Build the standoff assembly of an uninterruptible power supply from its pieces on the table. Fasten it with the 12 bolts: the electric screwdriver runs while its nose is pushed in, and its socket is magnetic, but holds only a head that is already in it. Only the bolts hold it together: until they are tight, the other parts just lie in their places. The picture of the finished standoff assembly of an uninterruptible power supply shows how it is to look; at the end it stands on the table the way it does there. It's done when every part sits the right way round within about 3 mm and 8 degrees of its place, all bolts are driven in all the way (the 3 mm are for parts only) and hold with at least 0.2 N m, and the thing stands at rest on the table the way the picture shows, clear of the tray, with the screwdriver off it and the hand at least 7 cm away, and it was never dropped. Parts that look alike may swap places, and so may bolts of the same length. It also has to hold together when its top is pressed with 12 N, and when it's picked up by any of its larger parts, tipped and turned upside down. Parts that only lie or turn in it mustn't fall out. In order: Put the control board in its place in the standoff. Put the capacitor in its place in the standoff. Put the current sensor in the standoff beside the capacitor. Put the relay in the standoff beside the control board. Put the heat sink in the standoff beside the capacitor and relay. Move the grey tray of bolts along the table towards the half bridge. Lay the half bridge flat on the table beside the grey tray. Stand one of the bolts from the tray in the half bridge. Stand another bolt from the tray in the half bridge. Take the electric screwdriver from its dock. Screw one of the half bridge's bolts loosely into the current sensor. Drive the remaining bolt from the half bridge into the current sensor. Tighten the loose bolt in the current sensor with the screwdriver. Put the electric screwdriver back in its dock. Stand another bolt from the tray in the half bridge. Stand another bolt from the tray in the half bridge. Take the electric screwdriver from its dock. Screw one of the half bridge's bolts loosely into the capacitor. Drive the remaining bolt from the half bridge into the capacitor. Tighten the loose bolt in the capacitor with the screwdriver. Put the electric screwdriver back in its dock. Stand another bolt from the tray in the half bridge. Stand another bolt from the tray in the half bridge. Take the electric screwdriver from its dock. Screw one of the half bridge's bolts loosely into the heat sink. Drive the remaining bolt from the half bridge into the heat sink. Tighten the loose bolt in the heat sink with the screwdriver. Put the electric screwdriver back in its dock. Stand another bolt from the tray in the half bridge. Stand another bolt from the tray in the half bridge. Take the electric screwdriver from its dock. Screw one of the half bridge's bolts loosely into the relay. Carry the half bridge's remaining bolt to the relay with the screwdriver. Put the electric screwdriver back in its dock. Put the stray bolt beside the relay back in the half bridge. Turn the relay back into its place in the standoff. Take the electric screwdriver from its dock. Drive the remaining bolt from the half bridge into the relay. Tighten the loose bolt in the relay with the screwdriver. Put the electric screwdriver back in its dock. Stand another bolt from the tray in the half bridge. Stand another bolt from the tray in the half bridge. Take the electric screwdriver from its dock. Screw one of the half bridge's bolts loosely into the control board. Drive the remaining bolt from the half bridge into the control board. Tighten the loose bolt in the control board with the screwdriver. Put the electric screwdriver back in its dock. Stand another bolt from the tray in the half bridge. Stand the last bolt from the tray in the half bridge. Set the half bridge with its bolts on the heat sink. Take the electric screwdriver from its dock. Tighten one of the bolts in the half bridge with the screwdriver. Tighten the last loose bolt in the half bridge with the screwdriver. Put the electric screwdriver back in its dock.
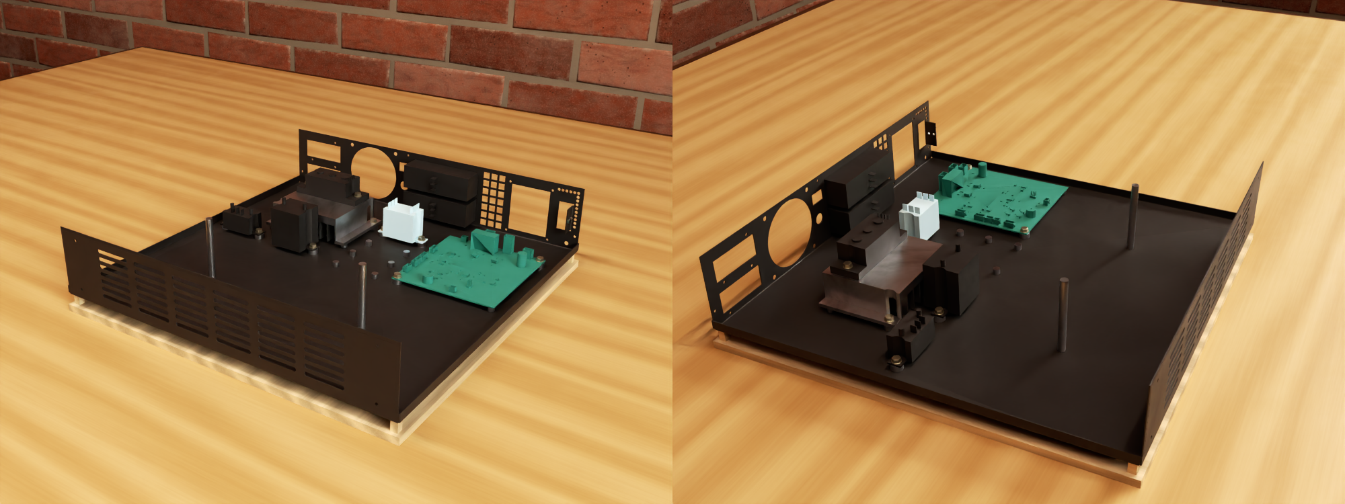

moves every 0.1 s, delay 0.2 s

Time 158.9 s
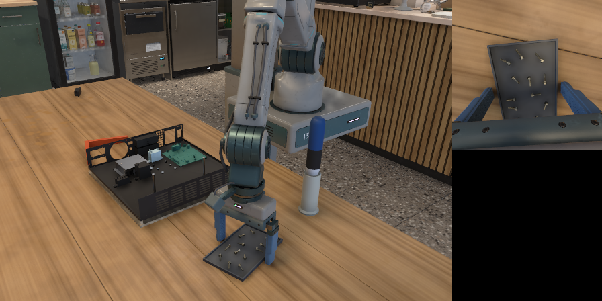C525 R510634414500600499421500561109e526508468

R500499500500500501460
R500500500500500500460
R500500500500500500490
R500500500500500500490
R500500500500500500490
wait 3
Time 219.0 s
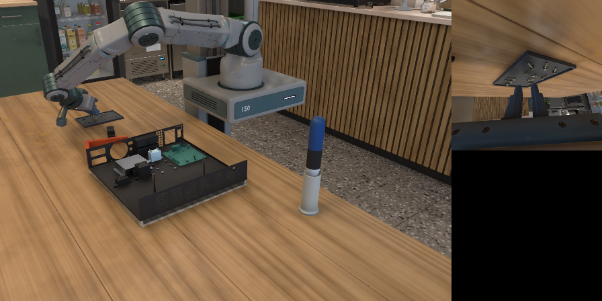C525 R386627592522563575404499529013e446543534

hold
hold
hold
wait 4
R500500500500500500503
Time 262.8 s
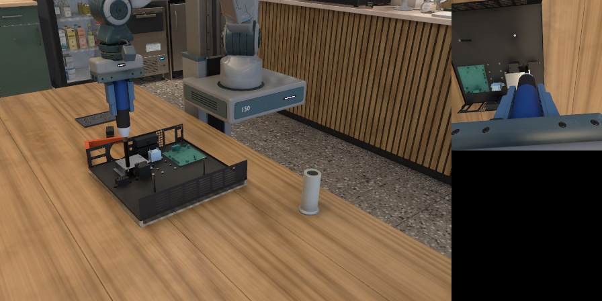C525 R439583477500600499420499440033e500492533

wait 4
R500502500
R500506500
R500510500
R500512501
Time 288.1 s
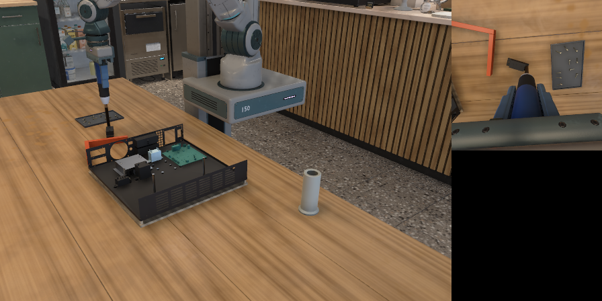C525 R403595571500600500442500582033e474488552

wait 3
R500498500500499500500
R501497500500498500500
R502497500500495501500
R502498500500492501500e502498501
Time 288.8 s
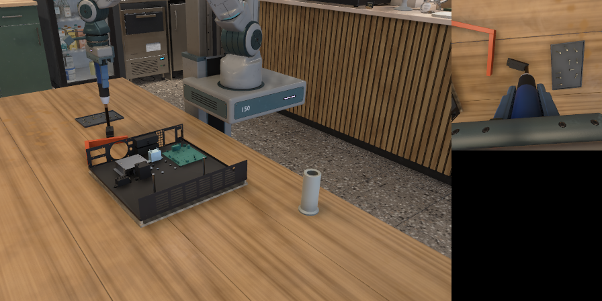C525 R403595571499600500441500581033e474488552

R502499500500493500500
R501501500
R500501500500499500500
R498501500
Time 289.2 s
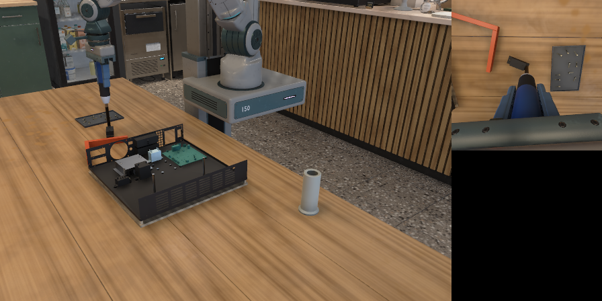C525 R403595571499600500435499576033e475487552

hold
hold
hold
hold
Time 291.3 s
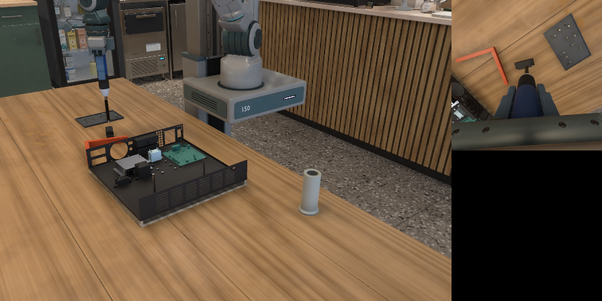C525 R405587566499600500490500600033e482488545

R500499500
hold
hold
hold
hold
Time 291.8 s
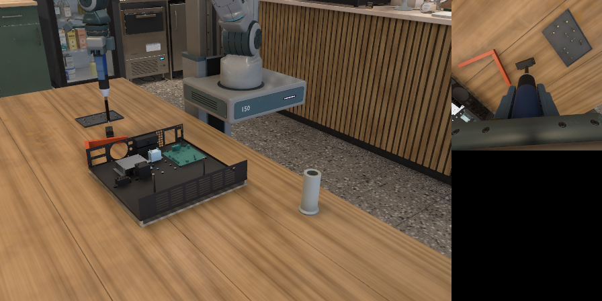C525 R405587566499600500495500600033e482489545

hold
R501496497500498500500
R503492492500494500500
R505483482500488500500
R508474472500481500500
R509469463500476500500
R510469459500473500500
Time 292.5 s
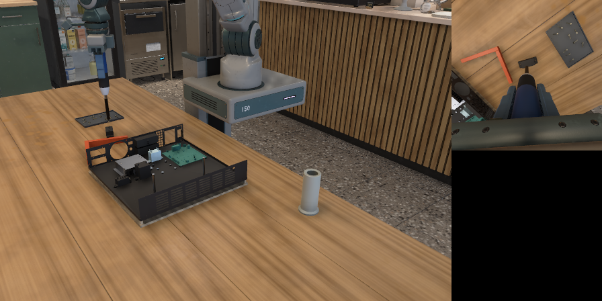C525 R406584562499600500487500599033e485487545

R511475458500472500500
R512480458499472500500e515494503
R512487457499471500500
R512493456500471500500
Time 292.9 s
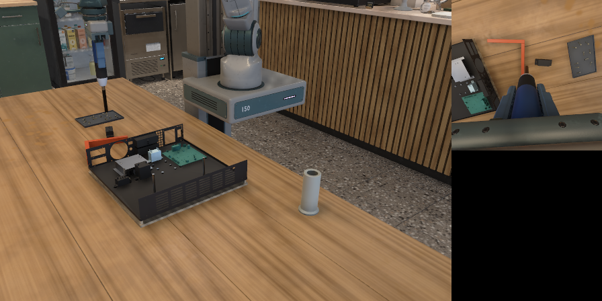C525 R410572546499600500452499588033e493482548

R513497456500470500500
R514498455500470500500
R514498456500470500500
R513499456500471500500
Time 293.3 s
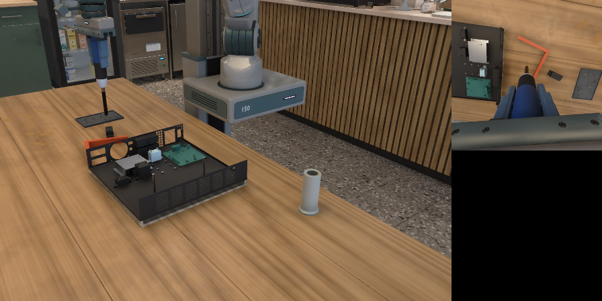C525 R415569528499600500421499561033e497482548

R513500457500471500500
R513501457499470500500
R512502457499470499500
R511502457500471500500e498512484
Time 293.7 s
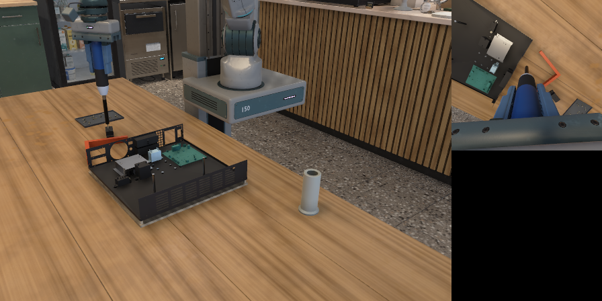C525 R420569510499600500403499523033e498483545

R511504456500471500500
R513506454500470500500
R512508456499471500500
R511509458499472500500
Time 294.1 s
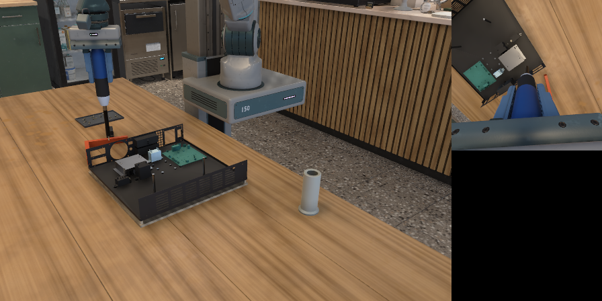C525 R424570494500600500401499487033e497488539

R511512465500476500500
R508515474500482500500
R505518484499489500500
R502519493499495500500
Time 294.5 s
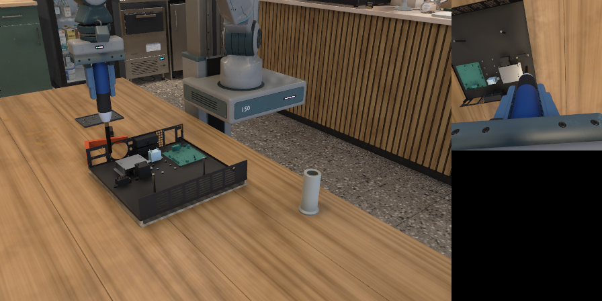C525 R430574475500600500416500445033e494494532

R501516499500498500500
R500511500
R500505500
hold
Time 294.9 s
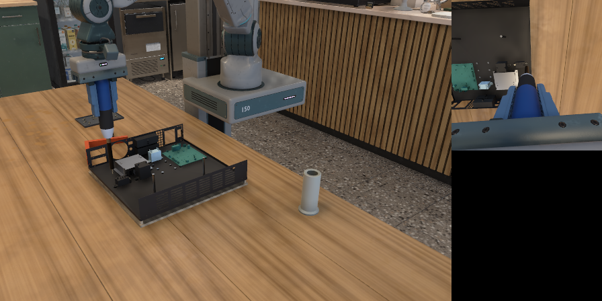C525 R431582470500600499423500436033e493498529

hold
hold
hold
hold
hold
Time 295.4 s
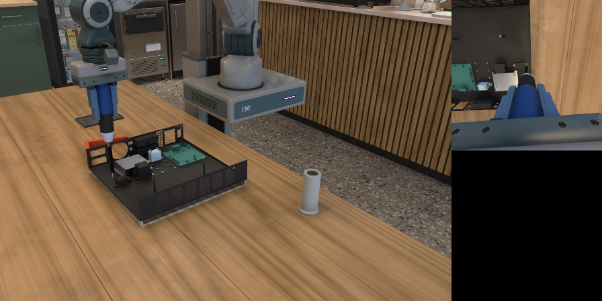C525 R431584470500600499423500436033e493499528

hold
hold
hold
hold
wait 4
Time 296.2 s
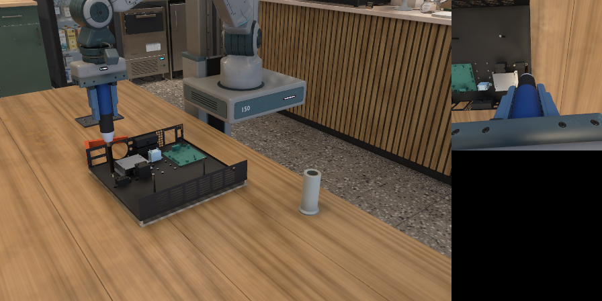C525 R431584470500600499423500436033e493499528

hold
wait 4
R501499501
R501502501
R501506501
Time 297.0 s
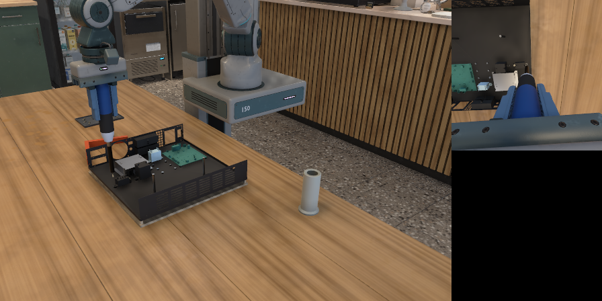C525 R431584470500600499423500436033e493499528

R501510500
R501512500
R501509501
R501506501
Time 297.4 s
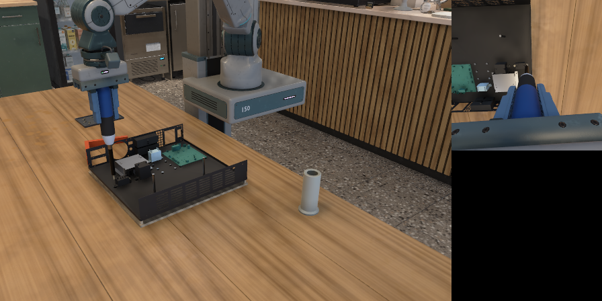C525 R432586470500600499423500436033e493499528

R500503501
R500502500
R499501500
hold
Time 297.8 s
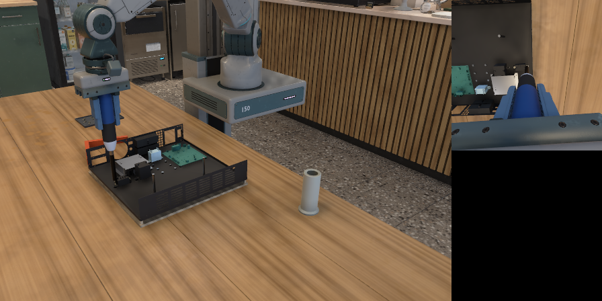C525 R432590470500600499423500436033e492500527

R500499501
hold
hold
hold
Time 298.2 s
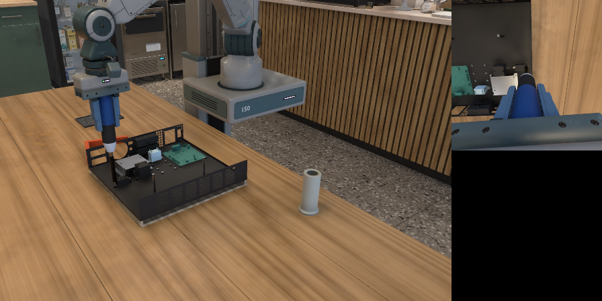C525 R432591470500600499423500436033e492500527

hold
hold
hold
hold
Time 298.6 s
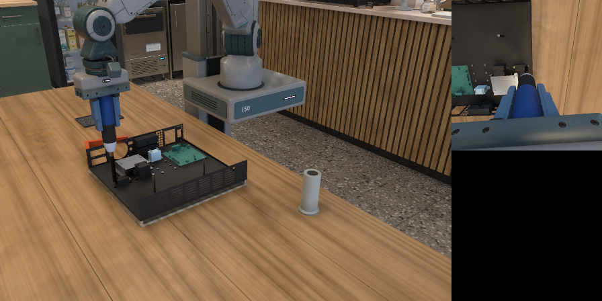C525 R432591471500600499423500436033e492500527

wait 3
R500499501e503501498
R500500501
hold
hold
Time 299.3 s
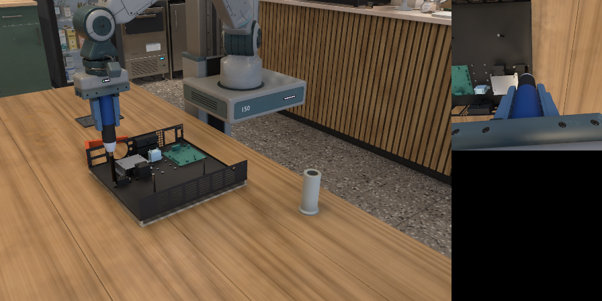C525 R432590471500600499423500436033e493500527

hold
R500499500
hold
hold
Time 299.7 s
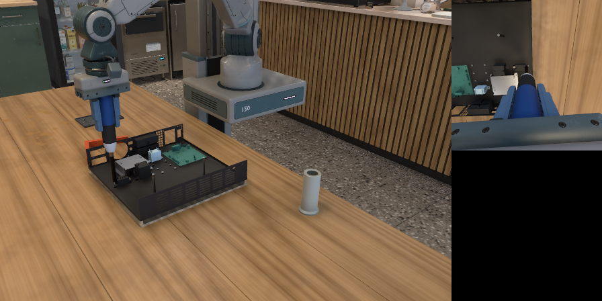C525 R432591471500600499423500436033e493500527

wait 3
R500499500
R500500500
R500501500
R500502500
R500502500
R500502500
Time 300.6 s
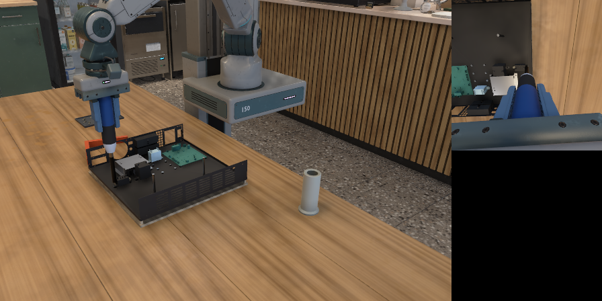C525 R432591471500600499423500436033e493501526

hold
hold
hold
hold
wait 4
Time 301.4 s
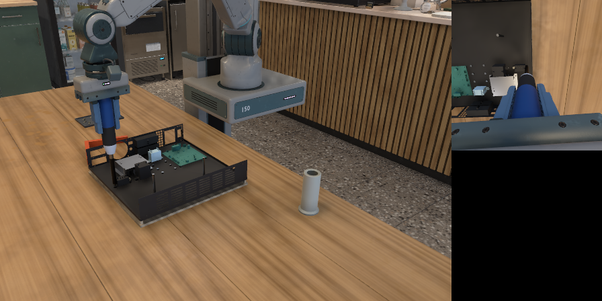C525 R432592470500600499423500436033e493501526

hold
R500501500
hold
R501503500
R501504500
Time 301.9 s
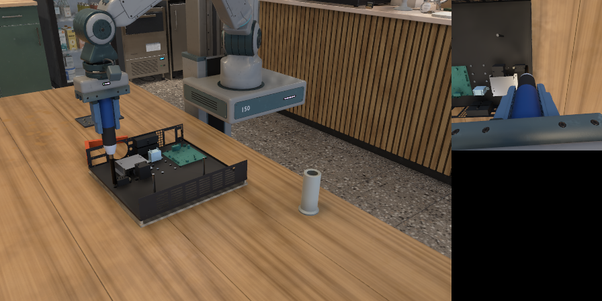C525 R432592470500600499423500436033e493501526

R501504500
R500504500
hold
R500504500
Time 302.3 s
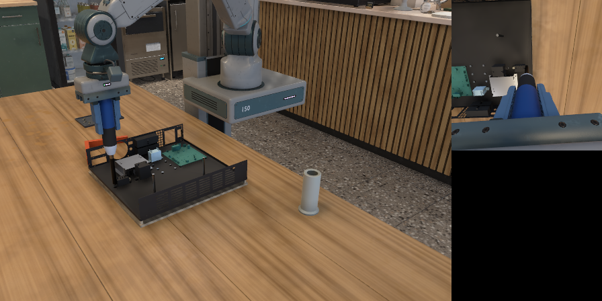C525 R432593471500600499423499436033e493501526

hold
hold
hold
hold
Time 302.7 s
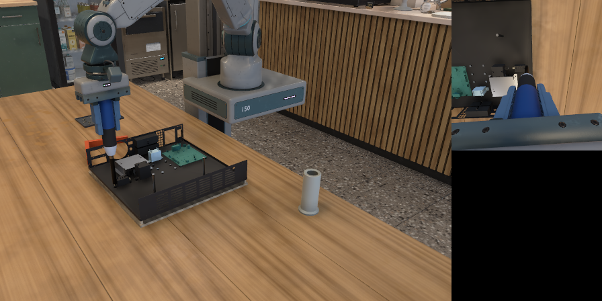C525 R432593471500600499423499436033e493501526

R501504500
hold
hold
hold
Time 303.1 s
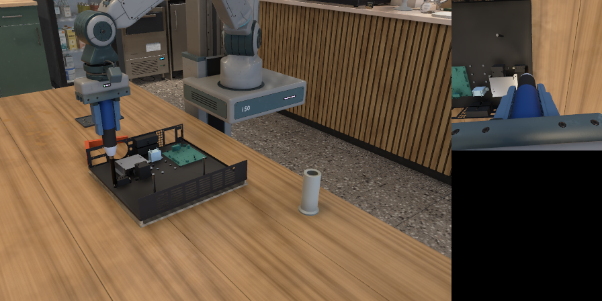C525 R432593471500600499423499436033e493501526

R500504501
hold
hold
R501504500
